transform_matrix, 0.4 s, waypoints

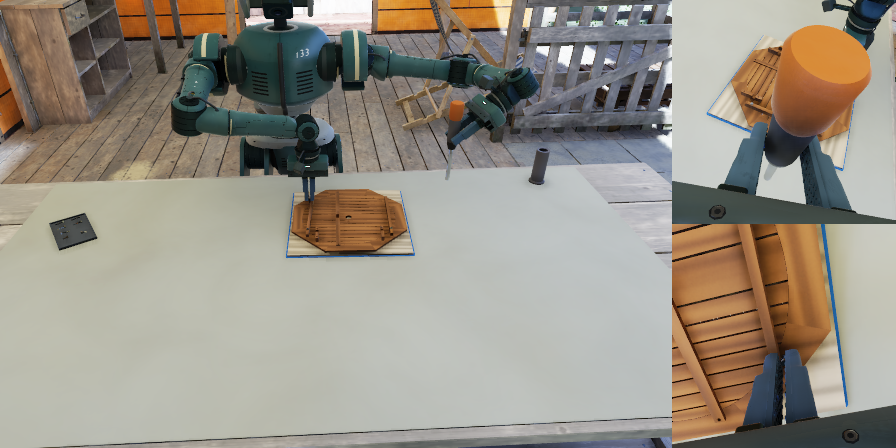R 325 66 40, 0 0 -100, -4 -100 0, 5. L 406 442 247, 13 -79 -60, -99 -17 1, 29. Base. Camera 1610 95 793, -83 3 -55, 5 100 -1
right matrix: 0.999 -0.035 -0.002 0.325 -0.035 -0.999 -0.003 0.066 -0.002 0.003 -1.000 0.040; gripper: 0.005
left matrix: 0.107 -0.986 0.129 0.406 -0.587 -0.167 -0.792 0.442 0.803 0.009 -0.596 0.247; gripper: 0.029
base: 0.000 0.000 0.000

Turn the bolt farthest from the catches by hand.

right matrix: 0.999 -0.034 -0.002 0.325 -0.034 -0.999 -0.002 0.066 -0.002 0.002 -1.000 0.040
left matrix: 0.107 -0.986 0.129 0.406 -0.586 -0.167 -0.793 0.442 0.804 0.009 -0.595 0.247; gripper: 0.000
